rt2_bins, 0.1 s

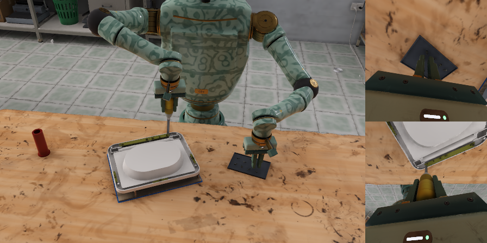R 419 -105 198, -15 -7 -99, 27 -96 3, 33. L 513 238 34, 0 1 -100, 18 -98 -1, 10. Base. Camera 1470 75 937, -79 -10 -60, -12 99 0

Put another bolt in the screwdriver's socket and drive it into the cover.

0 129 128 128 128 128 128 255 128 128 128 128 128 128 232 128 128 128
